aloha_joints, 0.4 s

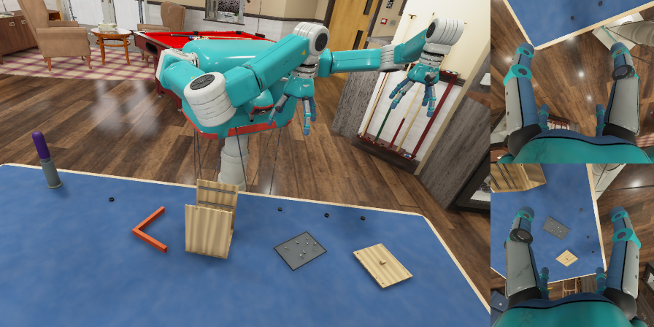R joints 90 26 -46 104 98 -115 15, 351 -37 385, 0 0 -100, 14 99 0, 126, tips 0 -73 123, 72 0 123, 0 72 123, -72 0 123. L joints 82 73 -47 92 -78 115 -56, 449 364 428, -1 0 -100, -14 -99 0, 126, tips 0 73 123, 73 0 123, 0 -73 123, -73 0 123. Torso joints 475. Base. Camera 879 -548 695, -68 48 -55, 51 85 11
[1.438, 1.274, -0.826, 1.614, -1.367, 2.014, -0.979, 1.00, 0.000, 0.073, 0.123, 0.073, 0.000, 0.123, 0.000, -0.073, 0.123, -0.073, 0.000, 0.123, 1.564, 0.459, -0.810, 1.816, 1.715, -2.006, 0.268, 1.00, 0.000, -0.073, 0.123, 0.072, 0.000, 0.123, 0.000, 0.072, 0.123, -0.072, 0.000, 0.123, 0.475, 0.000, 0.000, 0.000]

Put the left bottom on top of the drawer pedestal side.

[1.443, 1.263, -0.825, 1.633, -1.358, 2.012, -0.945, 1.00, 0.000, 0.073, 0.123, 0.073, 0.000, 0.123, 0.000, -0.073, 0.123, -0.073, 0.000, 0.123, 1.552, 0.484, -0.801, 1.842, 1.725, -2.013, 0.268, 1.00, 0.000, -0.073, 0.123, 0.072, 0.000, 0.123, 0.000, 0.072, 0.123, -0.072, 0.000, 0.123, 0.475, -0.001, 0.011, -0.234]
